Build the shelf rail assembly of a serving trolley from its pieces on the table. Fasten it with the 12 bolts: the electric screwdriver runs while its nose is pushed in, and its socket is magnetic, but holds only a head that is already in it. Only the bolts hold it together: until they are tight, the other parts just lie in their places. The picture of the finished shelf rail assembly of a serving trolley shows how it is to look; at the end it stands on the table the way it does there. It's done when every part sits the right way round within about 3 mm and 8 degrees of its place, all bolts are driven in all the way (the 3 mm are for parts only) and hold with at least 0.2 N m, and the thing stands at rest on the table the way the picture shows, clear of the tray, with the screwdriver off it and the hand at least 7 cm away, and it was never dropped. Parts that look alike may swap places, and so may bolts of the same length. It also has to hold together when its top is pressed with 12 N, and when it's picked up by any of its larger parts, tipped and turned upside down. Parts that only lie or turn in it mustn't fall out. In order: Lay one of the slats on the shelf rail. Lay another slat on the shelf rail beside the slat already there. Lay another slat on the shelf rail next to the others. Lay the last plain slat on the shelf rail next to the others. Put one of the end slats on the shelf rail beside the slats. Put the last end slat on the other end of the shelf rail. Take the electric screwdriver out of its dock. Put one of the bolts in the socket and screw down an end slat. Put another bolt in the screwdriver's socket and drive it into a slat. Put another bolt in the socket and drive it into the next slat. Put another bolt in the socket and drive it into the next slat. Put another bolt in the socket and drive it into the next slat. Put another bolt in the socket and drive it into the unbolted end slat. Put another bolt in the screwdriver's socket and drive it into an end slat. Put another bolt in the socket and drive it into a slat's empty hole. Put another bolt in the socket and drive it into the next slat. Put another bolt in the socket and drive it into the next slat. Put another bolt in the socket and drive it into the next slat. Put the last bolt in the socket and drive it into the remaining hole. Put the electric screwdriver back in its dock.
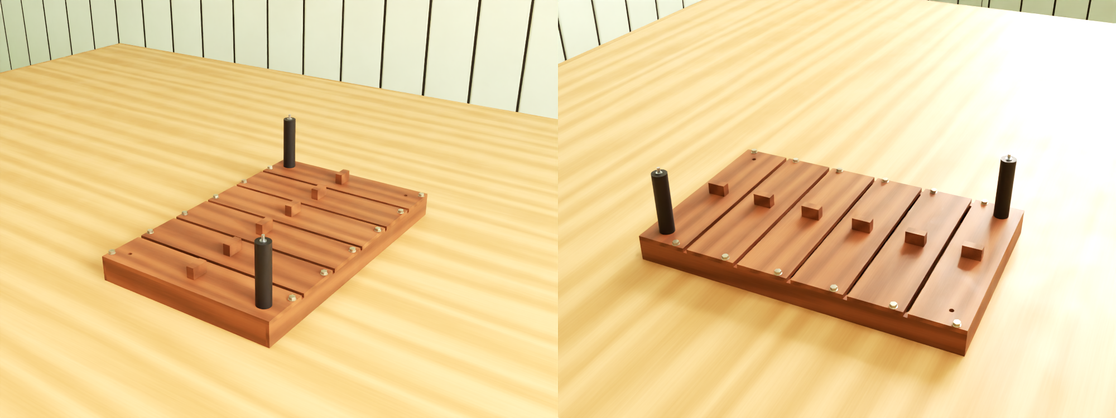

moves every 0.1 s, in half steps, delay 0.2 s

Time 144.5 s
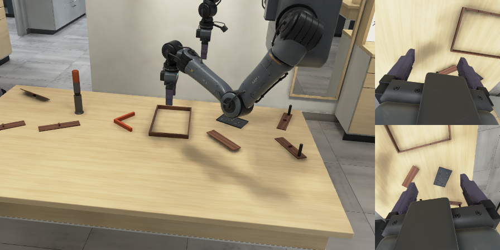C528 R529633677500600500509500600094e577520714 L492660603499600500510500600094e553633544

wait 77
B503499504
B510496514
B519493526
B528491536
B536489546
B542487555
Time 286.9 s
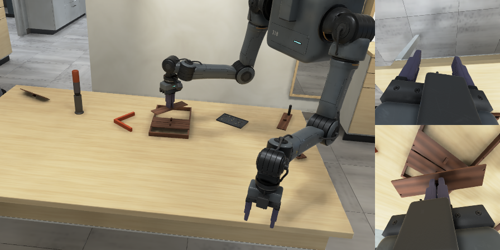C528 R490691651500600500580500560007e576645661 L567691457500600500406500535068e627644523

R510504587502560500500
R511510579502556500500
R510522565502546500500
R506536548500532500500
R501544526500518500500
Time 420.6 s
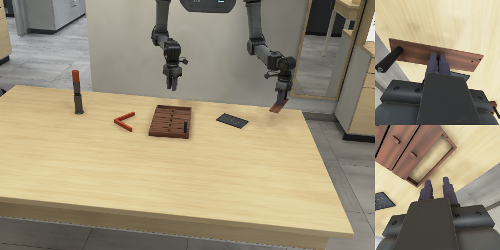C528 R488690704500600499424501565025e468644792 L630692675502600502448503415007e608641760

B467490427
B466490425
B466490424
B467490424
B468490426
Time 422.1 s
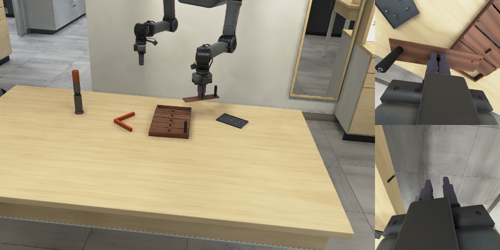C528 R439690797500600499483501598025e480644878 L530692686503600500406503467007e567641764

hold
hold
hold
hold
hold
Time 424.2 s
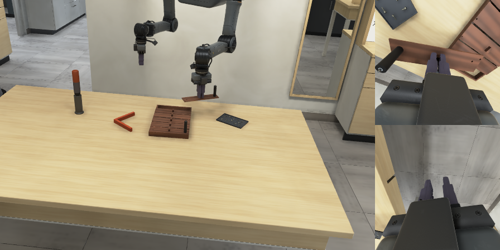C528 R439690797500600499483501598025e480644878 L529692685503600500404503471007e567641765

L478498515502568502500
L472500517502580502500
L472500517502586502500
L472498515502588502500
L470498518500586502500
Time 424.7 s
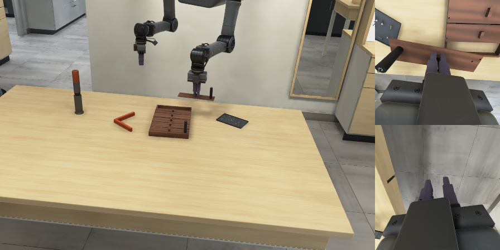C528 R439690797500600499483501598025e480644878 L523692689502600500405502531007e565642767

L470500518500586502500
L470502520502588500500
L470502520502588500500
L470500518502586502500
L472500517502586502500
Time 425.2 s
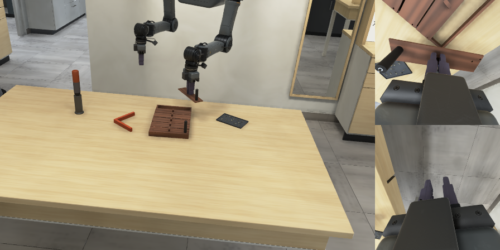C528 R439690797500600499483501598025e480644878 L515692694501600500461501592007e562642770

L472498519500588502500
L472498519500588502500
L470500520502586500500
L470500518502586500500
L470500518502588502500
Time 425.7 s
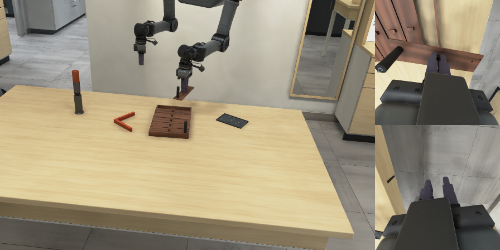C528 R439690797500600499483501598025e480644878 L507692699500600500543499590007e557642772

L470500520502588502500
L470502518500584500500
L472504515500578500500
L477518513500566500500
L483534510500548502500
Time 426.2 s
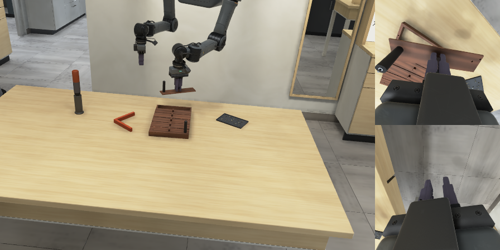C528 R438690797500600499483501598025e480644878 L498692704501600501596499528007e552640771

L491544505502530502500
L496548502502514500500
L498540500500504500500
L498526500
L498514500
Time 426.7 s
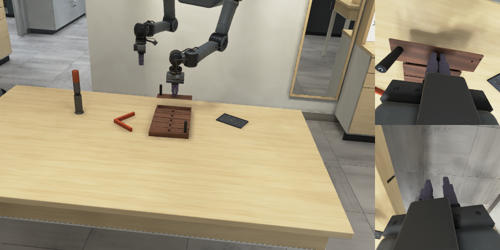C528 R439690797500600499483501598025e480644878 L495703706501600501600499495007e554639764

L500506500
hold
hold
hold
hold
hold
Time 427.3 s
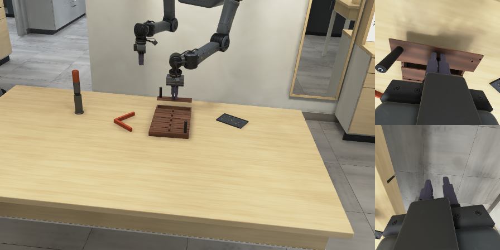C528 R439690797500600499483501598025e480644878 L495705706501600501600499495007e556639762

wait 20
L500500496
L501500492
L500500482
L499502472
L500504466
L500510464
L499514472500502502500
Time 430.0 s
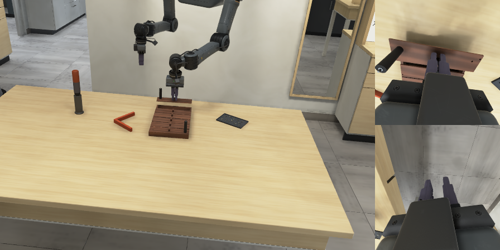C528 R439690797500600499483501598025e480644878 L495706702501600501600499495007e555637759

L498518482
L501520490
L502518496
L500516498
L498512500
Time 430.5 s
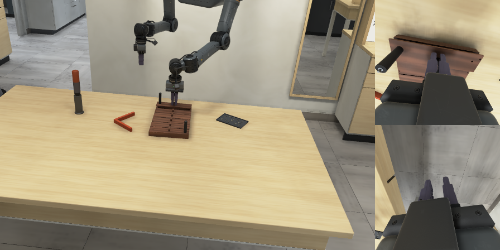C528 R439690797500600499483501598025e480644878 L495710696500600502600500494007e555634752

L500506500
L500504500
hold
hold
hold
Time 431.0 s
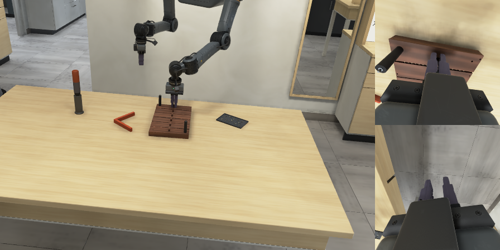C528 R439690797500600499483501598025e480644878 L495713695500600502600500494007e555633751

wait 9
L500502500500500500514
L500502500500500500513
hold
hold
L500500500
hold
L500498500
L500492500
L500480500500500500505
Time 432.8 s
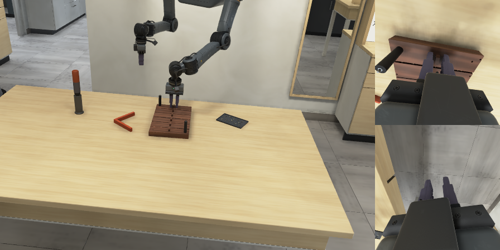C528 R439690797500600499483501598025e480644878 L495713695500600501600500494021e555633751

L502458502
L502438504
L498428504
L498428502
L498444500
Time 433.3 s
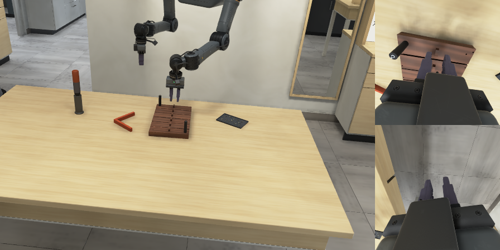C528 R439690797500600499483501598025e480644878 L495702696500600501600500494026e554635754

L500466498
L500486498
L500496500
hold
hold
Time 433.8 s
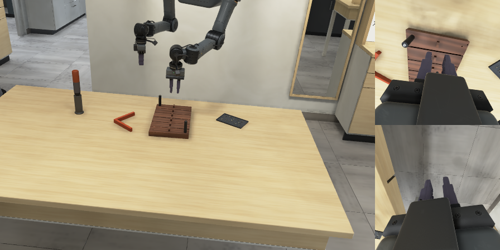C528 R439690797500600499483501598025e480644878 L495692696500600501600500494026e548635759

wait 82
R500498500 L500498500
R500488500e500488500 L500488500e503492506
R500472500e500472500 L500472500e502474504
R500458500e500456500 L498458500e502456500
R500450498e500446500 L498450498e502448500
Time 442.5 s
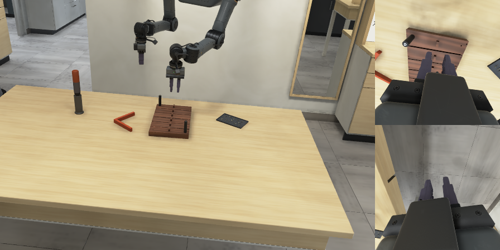C528 R439688797500600499483501598025e480643878 L495689696500600501600500494026e547634760

R500446500e500440500 L500446500e504442500
R500446500e500438500 L502446502e506440499
R500454500e500440500 L500452500e510442501
R500464500e500446500 L500464500e512452501
R500480500e500462500 L500480500e514468498
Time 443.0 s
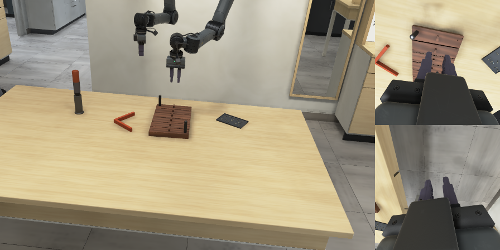C528 R439674797500600499483501598025e480631878 L495675696500600501600500494026e546622760

hold
hold
hold
L500498500
hold
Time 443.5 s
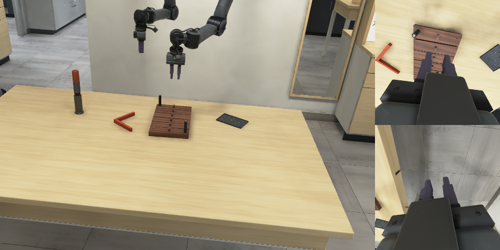C528 R439670797500600499483501598025e480624878 L494672696500600501600500494026e548615759

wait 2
B502501501
B507505504
B516511510
B527517515
B536522520
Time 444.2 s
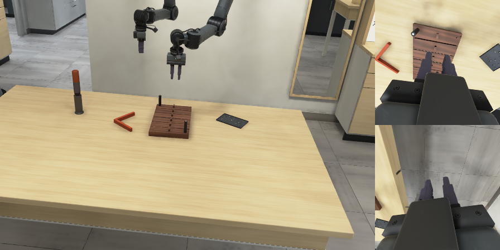C528 R439670795500600500482500598025e479624876 L496672694500600502600500495026e548615758

B542527525
R500500498 B547531528
B551534530
B553535531
B552535531
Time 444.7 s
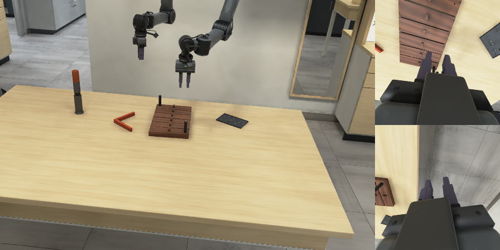C528 R443670760500600499473501596025e476624848 L508672664500600501600500504026e554615736

B551534530
B548531528
B543528525
B535523521
B527518517
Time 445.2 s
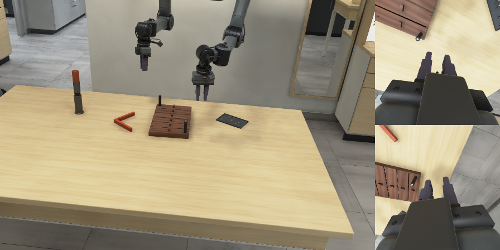C528 R452670715500600499462501592025e475624807 L528671628500600501599500515026e566615705

B519512511
B510506505
hold
hold
hold
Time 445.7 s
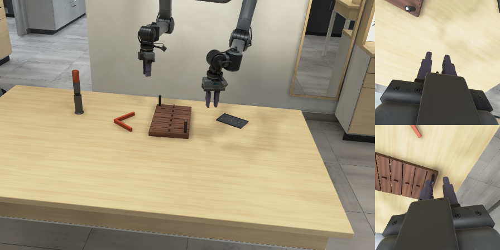C528 R457670698500600499458501591025e476624788 L538671615500600501598500520026e572615691

hold
hold
hold
hold
hold
hold
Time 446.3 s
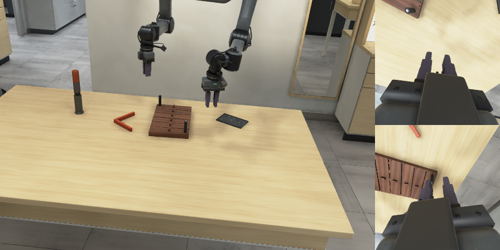C528 R457670699500600499458501591025e476624788 L537671616500600501598500520026e572615691

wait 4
R500500498
R501498488496496502500
R504494465491486505500
R509490437485476508500
R518484411479468512500
R523476391474458515500
R532470377470450518500
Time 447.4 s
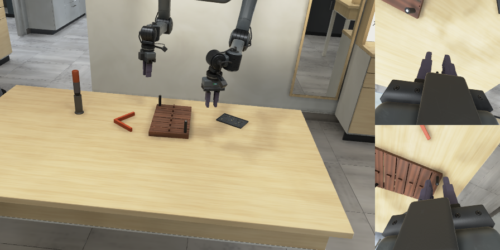C528 R458669691497600492449505586025e473625785 L537671616500600501598500520026e572615691

R545464370466442522500
R555460369465436524500
R562462378465432526500
R570468391467428528500e433478427
R566478410473428527500e433470427
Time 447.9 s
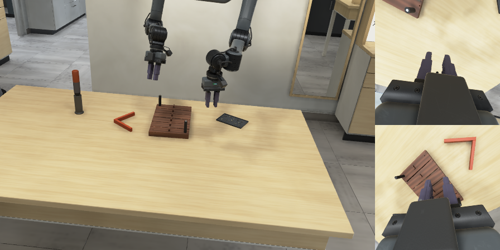C528 R469660658490591461413511548025e459624767 L537671616500600501598500520026e572615691

R558488427477432527500e436464433
R548500446483434526500e438460439
R532512464489438525500e441458446
R516518478493446523500e447458456
R503522490496454521500e453458463
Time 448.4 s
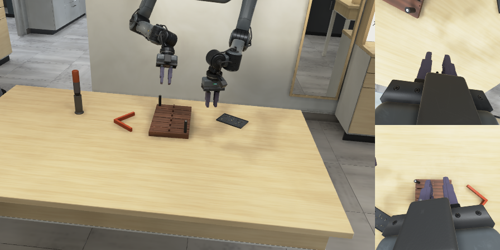C528 R486655635502578437402489483025e440615748 L537671616500600501598500520026e572615691

R493524495500464518500e460462468
R488520497502472514500e469468475
R488514501501480510500
R490510503503488506500e487486491
hold
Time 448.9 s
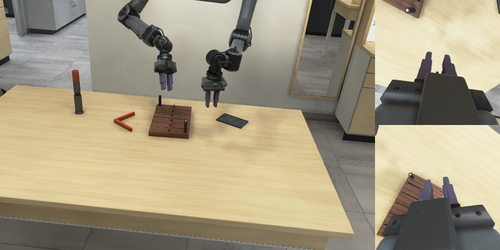C528 R486661631513577438420471448025e429605737 L537671616500600501598500520026e572615691

hold
hold
hold
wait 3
R498502500500498502500
R492508501500492504500e489488495
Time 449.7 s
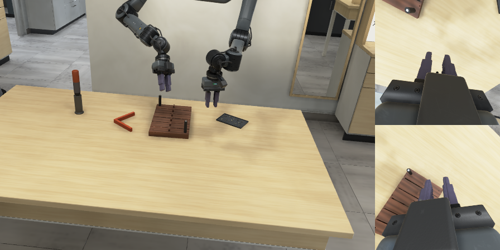C528 R485662632514578439424469443025e427603736 L537671616500600501598500520026e572615691

R482514502501486508500e480478488
R466520504503480512500e474468485
R451526510508474515500e468458482
R433530514510470519500e463450478
R410532521514470520500e459440479
